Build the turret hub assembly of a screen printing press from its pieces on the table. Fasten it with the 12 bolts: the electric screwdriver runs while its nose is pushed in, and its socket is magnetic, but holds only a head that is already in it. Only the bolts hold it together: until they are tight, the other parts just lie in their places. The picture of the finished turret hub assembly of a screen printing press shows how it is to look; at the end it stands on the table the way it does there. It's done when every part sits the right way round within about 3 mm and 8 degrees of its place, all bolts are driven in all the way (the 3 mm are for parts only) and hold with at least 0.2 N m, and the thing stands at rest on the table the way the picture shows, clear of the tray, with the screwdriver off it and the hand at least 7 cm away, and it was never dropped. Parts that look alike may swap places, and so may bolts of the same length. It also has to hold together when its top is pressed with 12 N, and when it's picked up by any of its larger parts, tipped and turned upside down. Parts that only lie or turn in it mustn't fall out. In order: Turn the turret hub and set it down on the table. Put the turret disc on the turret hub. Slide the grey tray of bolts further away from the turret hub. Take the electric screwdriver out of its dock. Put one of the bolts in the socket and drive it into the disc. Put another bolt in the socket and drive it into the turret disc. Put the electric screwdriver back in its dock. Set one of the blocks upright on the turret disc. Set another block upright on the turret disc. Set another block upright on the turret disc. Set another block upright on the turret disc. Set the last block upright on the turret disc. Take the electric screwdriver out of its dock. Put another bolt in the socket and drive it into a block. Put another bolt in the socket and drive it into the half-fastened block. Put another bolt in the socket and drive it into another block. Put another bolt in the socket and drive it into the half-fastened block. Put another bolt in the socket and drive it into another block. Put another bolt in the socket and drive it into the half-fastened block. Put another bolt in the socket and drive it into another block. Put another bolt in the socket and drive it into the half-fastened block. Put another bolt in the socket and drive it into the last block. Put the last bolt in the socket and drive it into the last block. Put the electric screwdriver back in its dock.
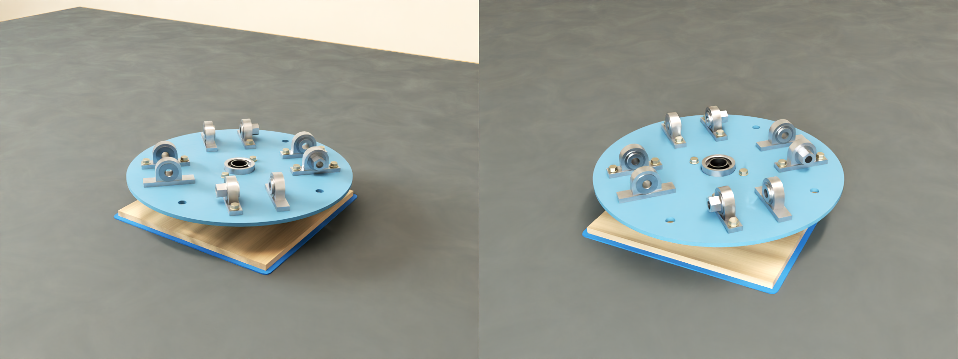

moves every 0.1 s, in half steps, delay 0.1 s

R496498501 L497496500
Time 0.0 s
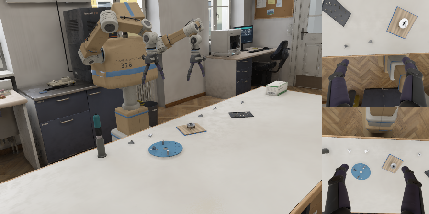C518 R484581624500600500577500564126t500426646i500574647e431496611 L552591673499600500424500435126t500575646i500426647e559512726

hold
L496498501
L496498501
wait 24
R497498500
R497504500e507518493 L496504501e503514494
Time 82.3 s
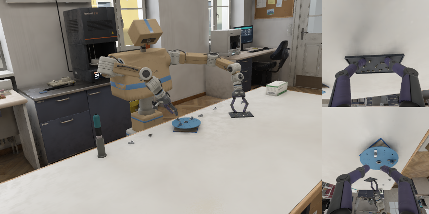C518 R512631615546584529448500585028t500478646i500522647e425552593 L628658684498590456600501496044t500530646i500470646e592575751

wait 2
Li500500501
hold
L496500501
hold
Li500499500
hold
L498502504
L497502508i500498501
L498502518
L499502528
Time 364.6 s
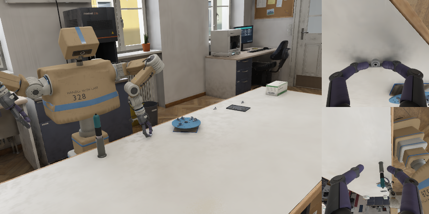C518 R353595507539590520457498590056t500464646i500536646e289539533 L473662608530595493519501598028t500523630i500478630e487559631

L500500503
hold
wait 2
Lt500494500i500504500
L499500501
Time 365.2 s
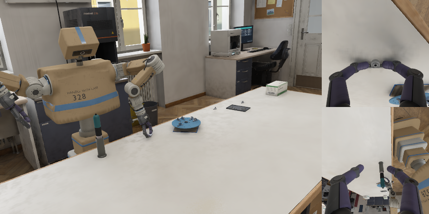C518 R353595507539590520457498590056t500464646i500536646e289539533 L473663608530595493519501598028t500522630i500478630e487560631

Lt500495500i500504500
L500500503t500497500i500504500
L500500503i500504501
Lt500503500i500501500
Lt500499498i500506497
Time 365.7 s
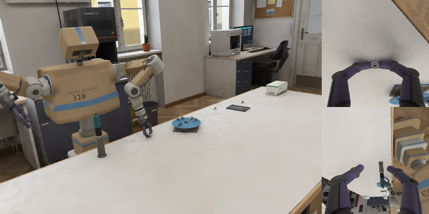C518 R353595507539590520457498590056t500464646i500536646e289539533 L473663608530595493519501598017t500516630i500483630e487560631

Lt500495496i500511494
Lt500491495i500514492
Lt500492496i500512494
Lt500491497i500513494
hold
Lt500491496i500514493
hold
L501494501
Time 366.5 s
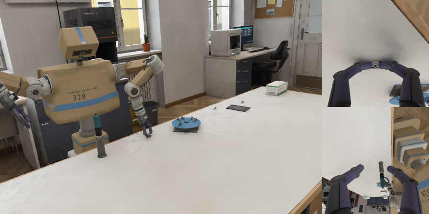C518 R353595507539590520457498590056t500464646i500536646e289539533 L473663608530595493519501598014t500516629i500485629e487560631

L501476501
L501458501499498501500
L500454503491494508500t500491495
L500462503485488514500
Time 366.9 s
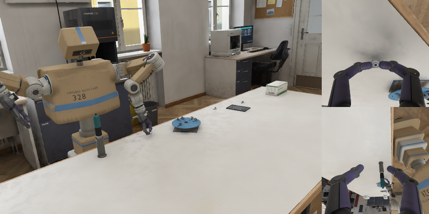C518 R353595507539590520457498590056t500464646i500536646e289539533 L473657608529595492518503598014t500516629i500486630e487556633

L501480504479482519500t500490495i500515493
L501494504477480522500
L503498503477480522500i500515492
L501500504478480523500t500490494
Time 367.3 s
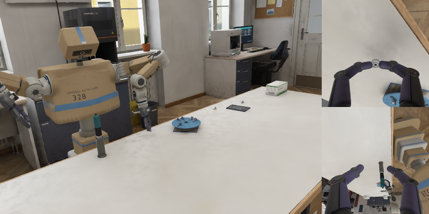C518 R353595507539590520457498590056t500464646i500536646e289539533 L473654608517596480504520598013t500516630i500486631e495555646

L501500504481482523500
L500500503479482525500
L500500503481480526500
L501500504481480526500
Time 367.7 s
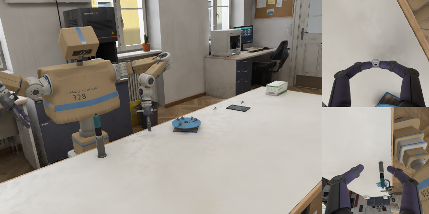C518 R353595507539590520457498590056t500464646i500536646e289539533 L473654608504594467485533593013t500516630i500486631e502561663

L500500503482482528500
L500500503483482529500e504526575
Re504498499 L503500503483482529500
L501500504483484529500
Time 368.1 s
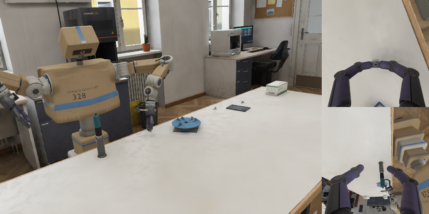C518 R354594507539590520457498590056t500464646i500536646e289539533 L473654607491589455464539585013t500515630i500486630e505567680

L501502504485484531500
L501498501487484531500i500515491
L500500503489484532500
L499500501487486533500
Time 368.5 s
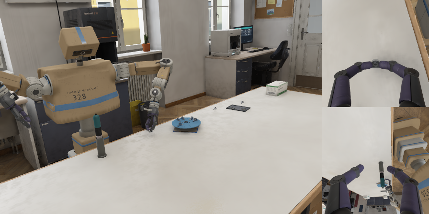C518 R354594507539590520457498590056t500464646i500536646e289539533 L473654607478580444446537575013t500515630i500486630e503573693

L500502500489486532500
L501502501490486534500
L501500501492488535500
L500500503492490535500e498510507
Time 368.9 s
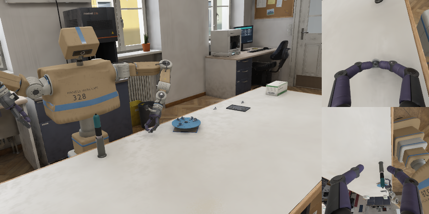C518 R354595507539590520457498590056t500464646i500536646e289539533 L473654607466569436430527566012t500515630i500486630e501577700

L500500503492490535500
L501502501492490535500
L500502503493492534500
L499502501496494531500
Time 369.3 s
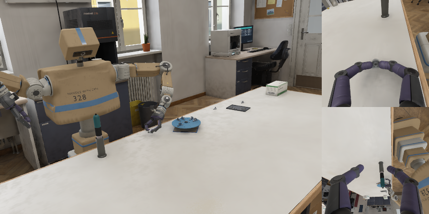C518 R354594507539590520457498590056t500464646i500536646e289540534 L473655607455554429421511560012t500515630i500487630e501580701

L500500500498494524500
L500500500498496515500
hold
L499498501499498501500
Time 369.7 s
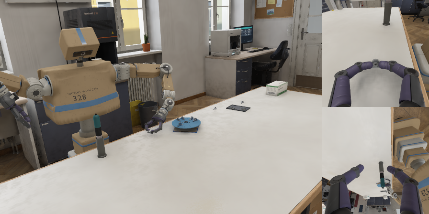C518 R354594507539590520457498590056t500464646i500536646e289540534 L473655607449546427418499557012t500515630i500487630e501583700

L499496501
hold
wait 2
L499500501t500492495i500512493
L499504501t500493496i500510494
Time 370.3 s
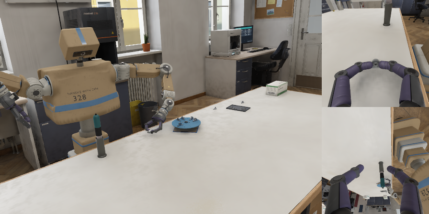C518 R354595507539590520457498590056t500464646i500536646e289540534 L473655607450545426417500556012t500515630i500487630e501584700

L499508501t500494497i500509495
L500510503t500495497i500508496
L500510503i500507496e499514496
L499510501
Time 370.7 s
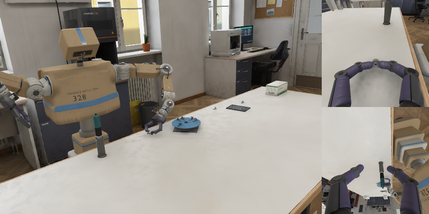C518 R354595507539590520457498590056t500464646i500536646e289540534 L473657607450545427417500556012t500515630i500487630e501585699

L500510503t500496498i500506497
L501506504
L501504504
hold
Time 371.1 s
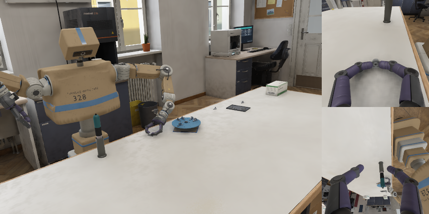C518 R354595507539590520457498590056t500464646i500536646e289540533 L473659607450545426417500556012t500515630i500487630e501586699

hold
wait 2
Li500505497
Lt500498499i500503499
Lt500501500i500499500
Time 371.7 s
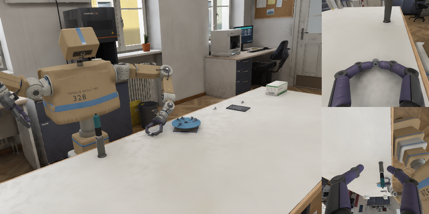C518 R354595507539590520457498590056t500464646i500536646e289540533 L473659607450545426417500556012t500515630i500487630e501586699

Lt500503500i500498500
Lt500505500i500495500
Lt500508500i500492500
Lt500506500
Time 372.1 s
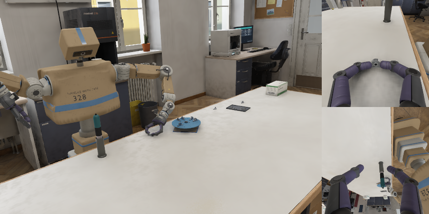C518 R354595507539590520457498590056t500464646i500536646e289540533 L473660607450545426417500556019t500519630i500484630e501587699

Lt500502500
hold
hold
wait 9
L501488507
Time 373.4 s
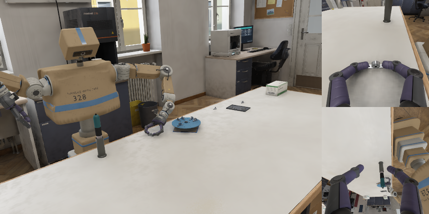C518 R354595507539590520457498590056t500464646i500536646e289540533 L473660607450545426417500556028t500522630i500478630e501587699

L509470516
L512452519497504494500
L507438510495514480500
L501446501492524461500
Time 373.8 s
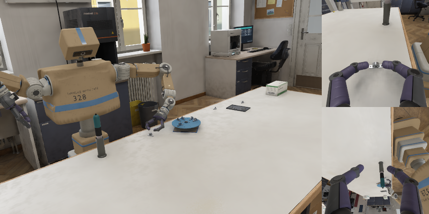C518 R354594508539590520457498590056t500464646i500536646e289540533 L475653610450546427419503558028t500522630i500478630e499583704

L499470499487534444500
L497492497486542434500
L496500498487548433500
L496500498488552434500
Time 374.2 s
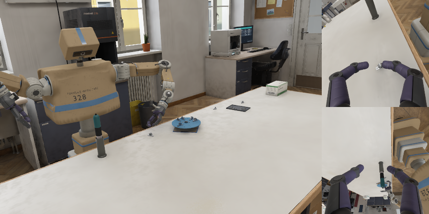C518 R354595507539590520457498590056t500464646i500536646e289540533 L475648610454560435445539574028t500522630i500478630e499578705

L497498497488554437500
L497498497491556440500e514474460
L496500498492558442500
L497498497494562443500
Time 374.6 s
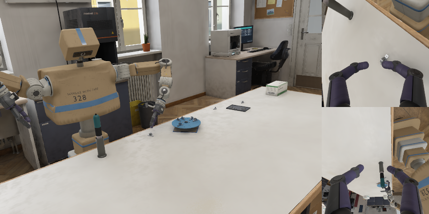C518 R354595507539590520457498590056t500464646i500536646e290540534 L475649610462575447502559581028t500522630i500478630e502574699

L496498498496562449500
L496500498498566450500
L496500498499568452500
L496502496502570455500
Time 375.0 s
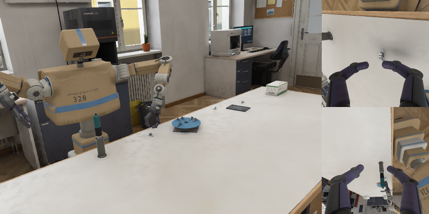C518 R354594507539590520457498590056t500464646i500536646e290540534 L475650609471587460560549563028t500522630i500478630e504569688

L496502496503570459500e497462423
L496500498506572462500
L497500500507574463500
L497502497511574468500
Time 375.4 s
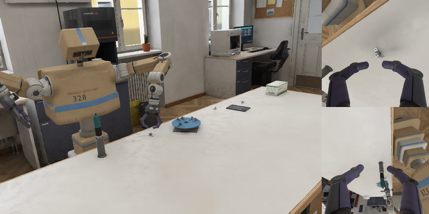C518 R353595507539590520457498590056t500464646i500536646e289540534 L475651609481595476595524521028t500522630i500478630e504561673

L497500497512572472500
L497500500512566478500
L499502501511558482500e477478440
L499502501510548485500
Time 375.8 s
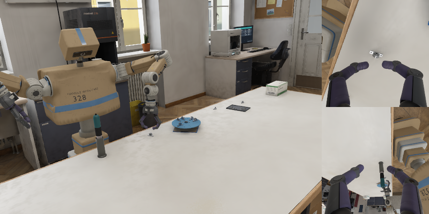C518 R353595507539590520457498590056t500464646i500536646e289540534 L475652608491599491596506471028t500522630i500478630e500556658

L497500500509540489500
L499500501506530492500
L500498500505520493500
L500498503504512496500
